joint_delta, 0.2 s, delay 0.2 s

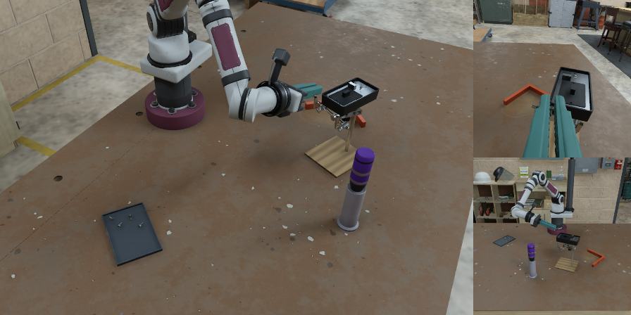R joints 35 44 91 25 113 4, 419 -36 235, 22 93 -31, 97 -23 1, 5. Camera 682 -855 767, -37 66 -66, 87 49 1

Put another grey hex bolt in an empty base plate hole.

R456546484536539476499
